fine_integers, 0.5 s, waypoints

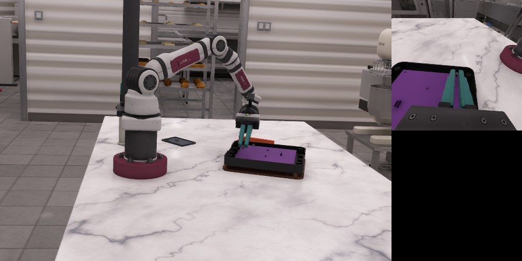R 339 60 83, -26 -84 -48, -95 31 -3, 8. Camera -8 -1574 498, 11 97 -22, 99 -10 5
33939,6043,8299,12626,-17606,7821,818

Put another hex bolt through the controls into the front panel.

35149,4110,6099,12645,-16698,8359,0
